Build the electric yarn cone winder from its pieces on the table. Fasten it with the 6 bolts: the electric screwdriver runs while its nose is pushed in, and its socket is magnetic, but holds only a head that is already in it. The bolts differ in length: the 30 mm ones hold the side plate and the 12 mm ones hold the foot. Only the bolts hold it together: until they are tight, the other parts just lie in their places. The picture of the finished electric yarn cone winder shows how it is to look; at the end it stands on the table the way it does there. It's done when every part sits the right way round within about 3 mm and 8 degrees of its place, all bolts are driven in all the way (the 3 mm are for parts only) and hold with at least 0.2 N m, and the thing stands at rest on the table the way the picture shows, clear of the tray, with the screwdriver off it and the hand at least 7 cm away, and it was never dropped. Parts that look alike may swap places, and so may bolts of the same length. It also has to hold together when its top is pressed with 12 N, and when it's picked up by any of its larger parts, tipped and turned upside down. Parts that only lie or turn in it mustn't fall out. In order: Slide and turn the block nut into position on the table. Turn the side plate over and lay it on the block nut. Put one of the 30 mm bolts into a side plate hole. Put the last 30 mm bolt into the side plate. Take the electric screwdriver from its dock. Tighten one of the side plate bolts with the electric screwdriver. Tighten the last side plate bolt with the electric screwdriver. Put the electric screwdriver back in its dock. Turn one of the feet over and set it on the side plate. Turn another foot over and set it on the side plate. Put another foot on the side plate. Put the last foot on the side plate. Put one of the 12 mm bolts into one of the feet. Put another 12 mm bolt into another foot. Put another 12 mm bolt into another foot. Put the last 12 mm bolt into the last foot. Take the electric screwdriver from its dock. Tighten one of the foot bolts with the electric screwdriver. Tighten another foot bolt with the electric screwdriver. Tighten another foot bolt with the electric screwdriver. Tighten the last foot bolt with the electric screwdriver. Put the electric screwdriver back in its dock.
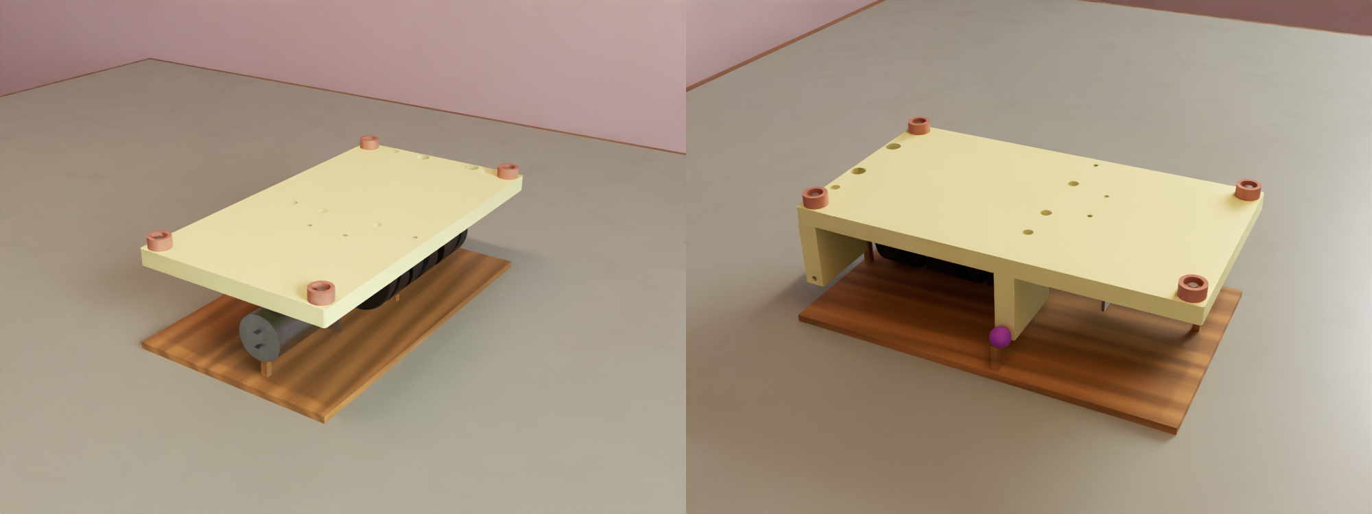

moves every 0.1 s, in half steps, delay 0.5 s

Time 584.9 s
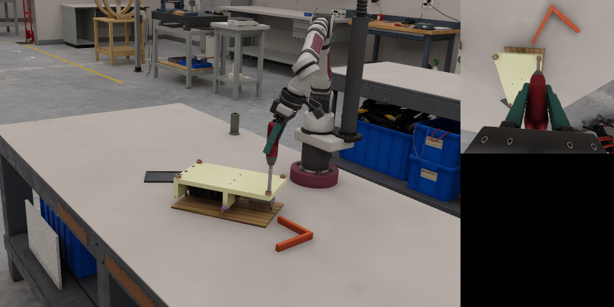C519 R531621609469594514458500409033

R498500500
hold
hold
hold
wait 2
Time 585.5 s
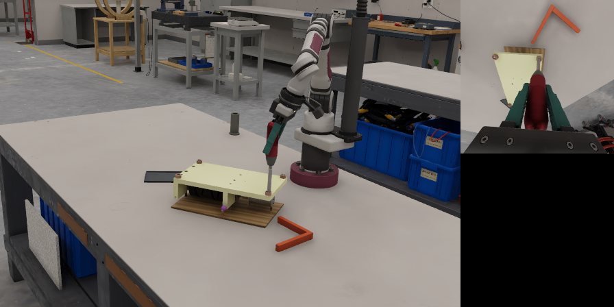C519 R531621609469594514458500409033

hold
R498500500
hold
R496500497
hold
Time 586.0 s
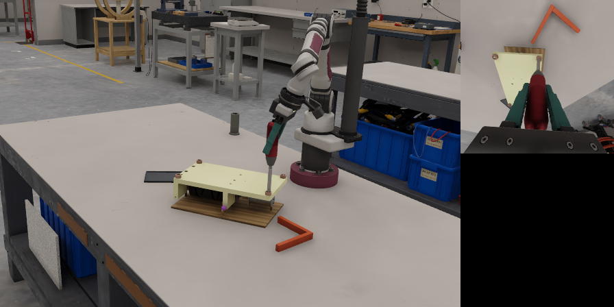C519 R531621609469594514458500409033

hold
hold
hold
hold
hold
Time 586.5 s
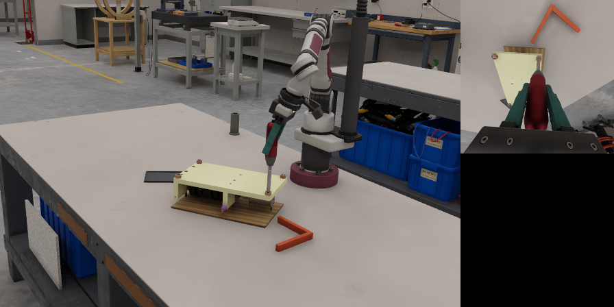C519 R530621609469594514458500409033

hold
R500502500
R500504500
R500506500
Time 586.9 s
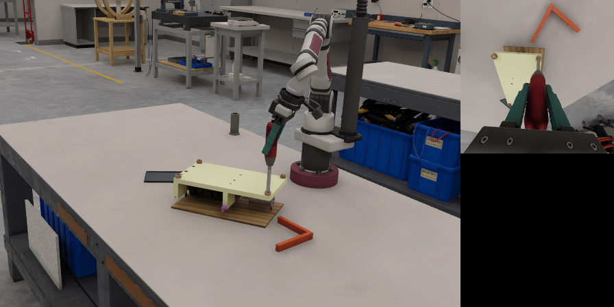C519 R530621609469594514458500409033

R500508500
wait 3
R500506500
hold
hold
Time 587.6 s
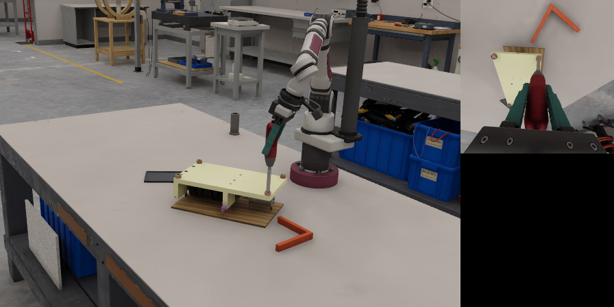C519 R530622609469594514458500409033

R500506500
hold
hold
R498506500
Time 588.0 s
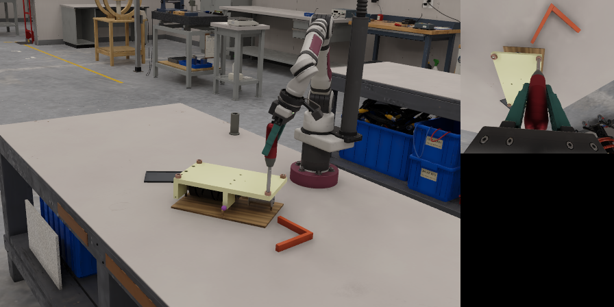C519 R530622609469594514458500409033

hold
hold
R500506500
hold
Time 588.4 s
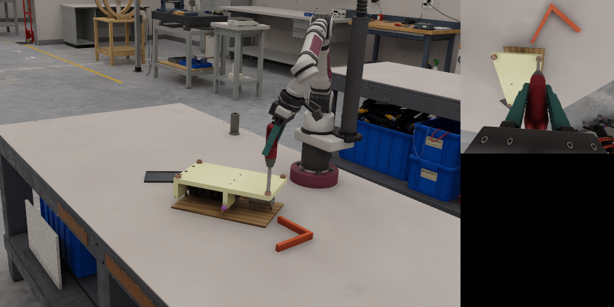C519 R530622609469594514458500409033

hold
hold
hold
hold
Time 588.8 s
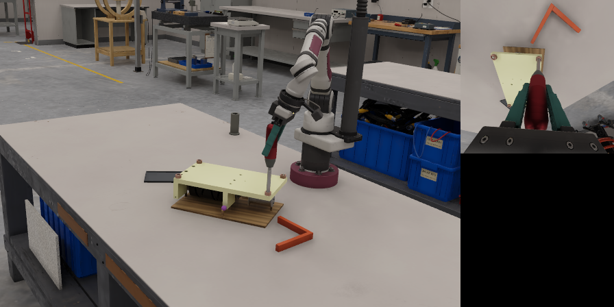C519 R530622609469594514458500409033

R500506500
R500508500
hold
hold
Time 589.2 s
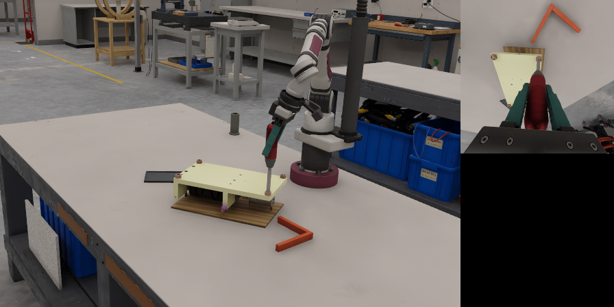C519 R530622609469594514458500409033

hold
hold
hold
R498506500
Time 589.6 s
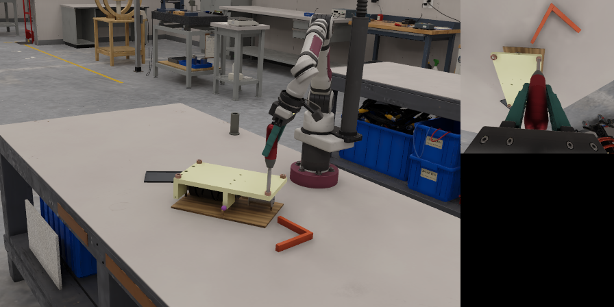C519 R530623609469594514458500409033

hold
R500508500
hold
R500506500
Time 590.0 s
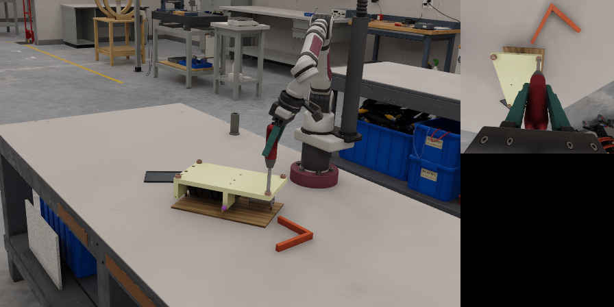C519 R530623609469594514458500409033

hold
hold
hold
hold
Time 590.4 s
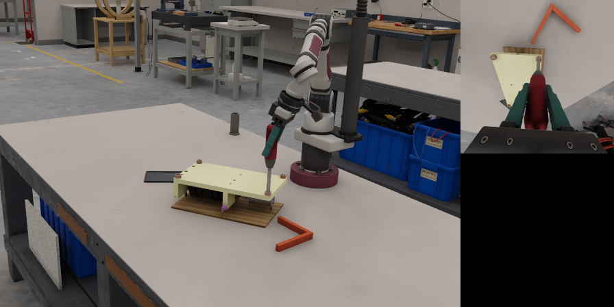C519 R530623609469594514458500409033

hold
R498508500
hold
hold
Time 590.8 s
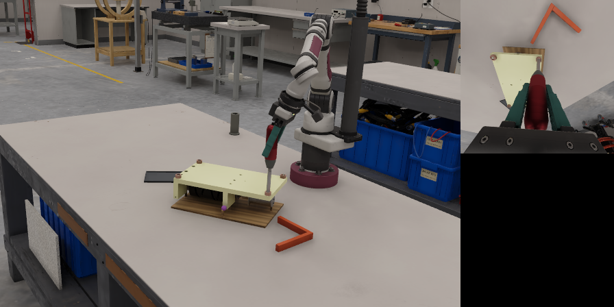C519 R530623609469594514458500409033

hold
hold
hold
R500506500
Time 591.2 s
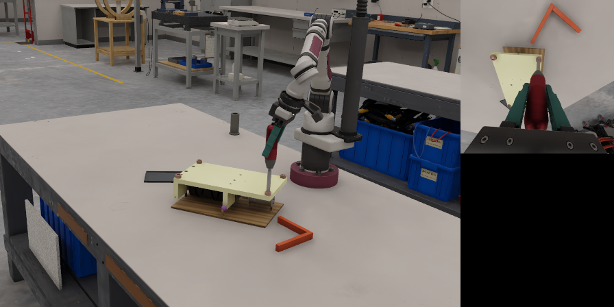C519 R530623609469594515458500409033

hold
hold
R498508500
hold
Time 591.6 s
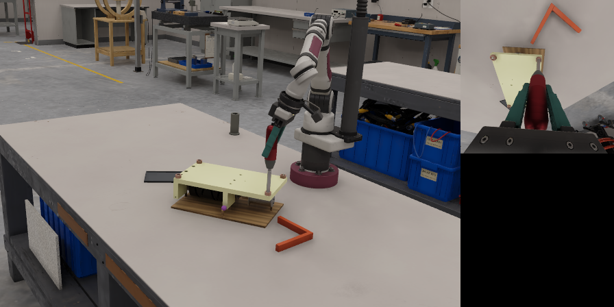C519 R530623609469594515458500409033

R500506500
hold
hold
R500508500
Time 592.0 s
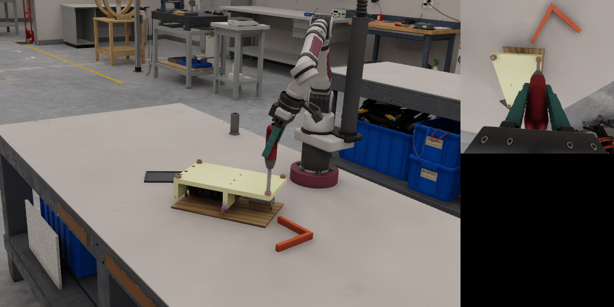C519 R530623609469594514458500409033

hold
hold
hold
hold
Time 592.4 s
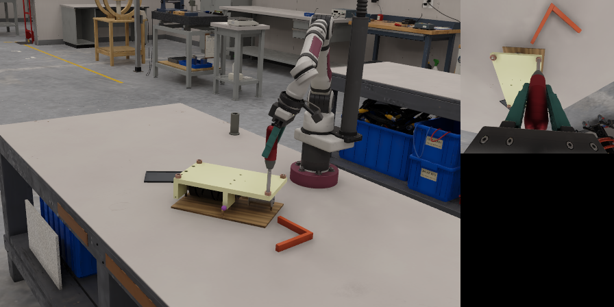C519 R530624609469594515458500409033

hold
hold
hold
hold
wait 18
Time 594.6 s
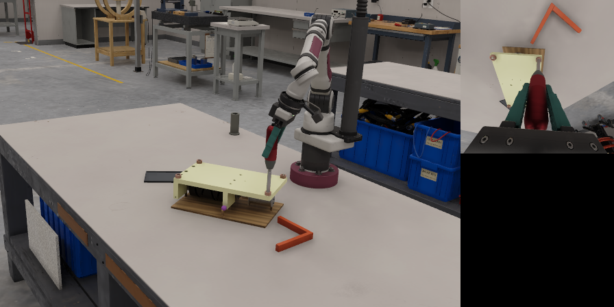C519 R530624609469594515458500409033

hold
hold
hold
hold
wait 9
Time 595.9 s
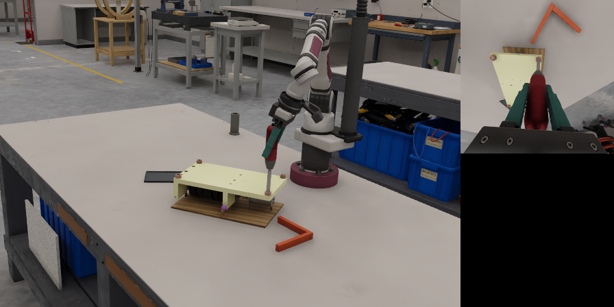C519 R530624609469594515458500409033

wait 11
R500500502
R499490504
R504482513
R511474528
R521468551
R528472568
R534480583
R534488595
R533492597
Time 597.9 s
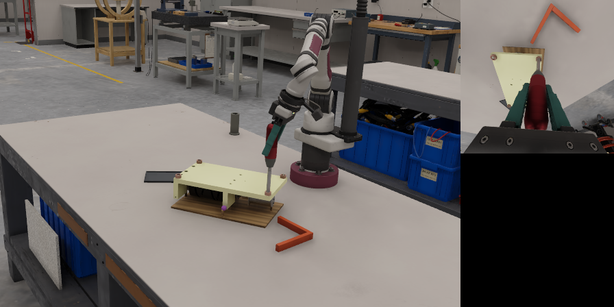C519 R531621610469594513458498409033

R534496593
R532500583
R526506570
R516506546
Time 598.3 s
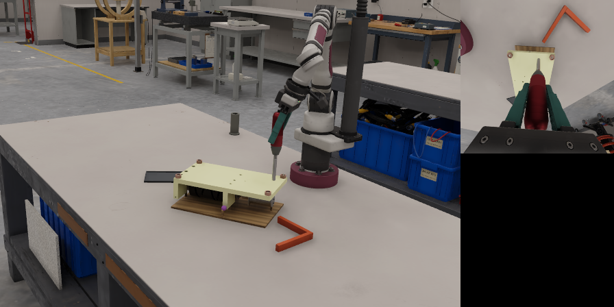C519 R537616625468594513458499409033

R508502522
hold
R500498500
hold
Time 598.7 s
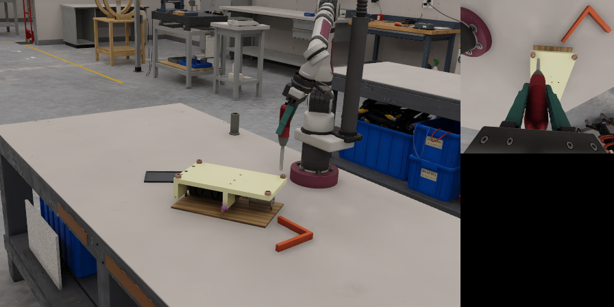C519 R543616643468594513458499409033

hold
hold
hold
hold
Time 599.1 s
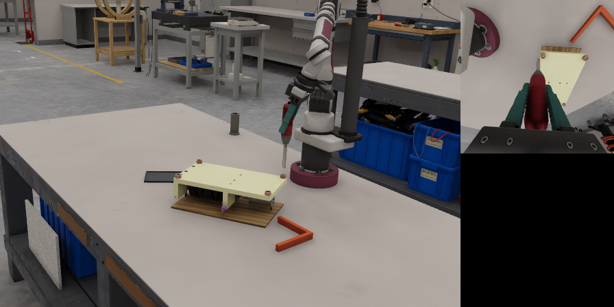C519 R545617647469594514458500409033

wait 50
R500500498
R501502492
R502504486
R501506482
R501508484
R500510488
R501508494
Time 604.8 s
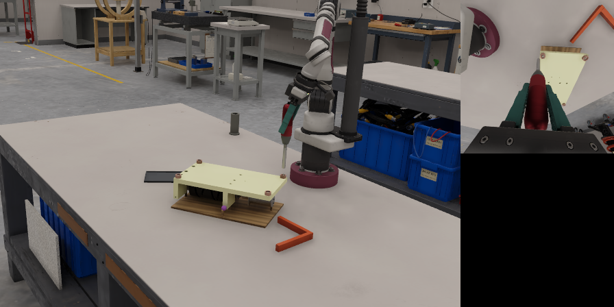C519 R545617646469594514458500409033

hold
hold
hold
hold
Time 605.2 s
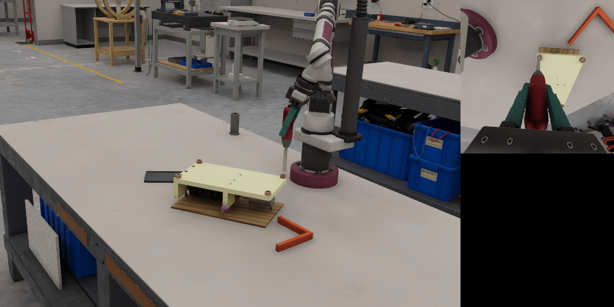C519 R545620643469594514458500409033

hold
R498500498
hold
R498500498
hold
R498498500
hold
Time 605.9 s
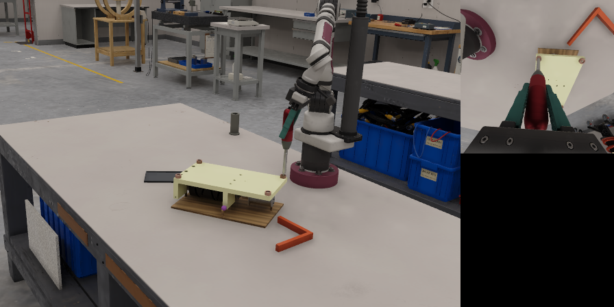C519 R545620643469594514458500409033

hold
hold
hold
hold
hold
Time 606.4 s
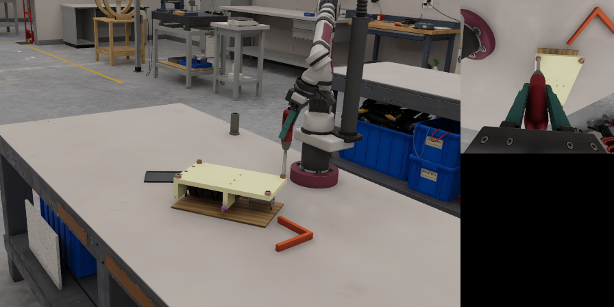C519 R545620643469594514458500409033

R500500500
hold
R500500500
hold
hold
R500500500
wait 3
R502500500
hold
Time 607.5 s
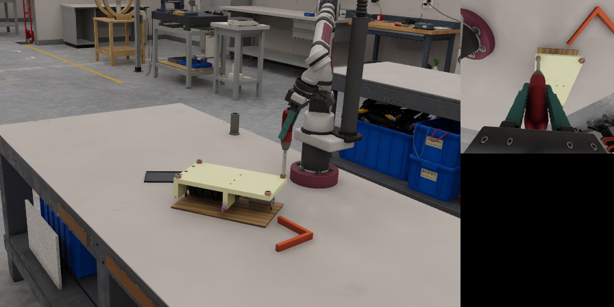C519 R544620643469594514458500409033

hold
R500500500
hold
hold
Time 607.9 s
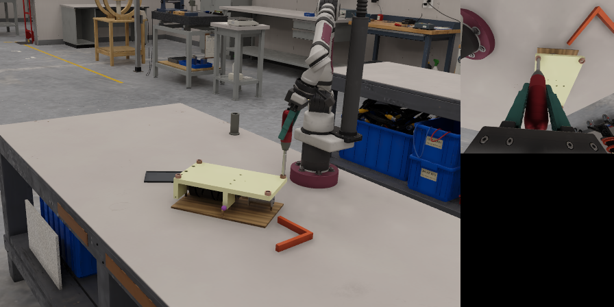C519 R544621643469594514458500409033

hold
R500500502
hold
R499502504
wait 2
R500498500
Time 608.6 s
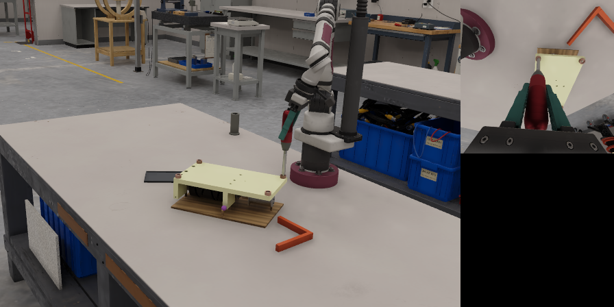C519 R545621643469594514458500409033

hold
hold
hold
R500502500
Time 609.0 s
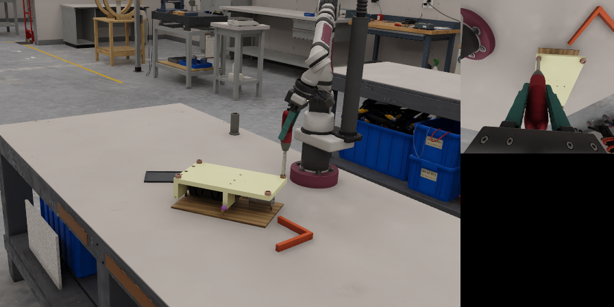C519 R544621643469594514458500409033

R500504500
R500506500
R500508500
R500506500
hold
hold
R500506500
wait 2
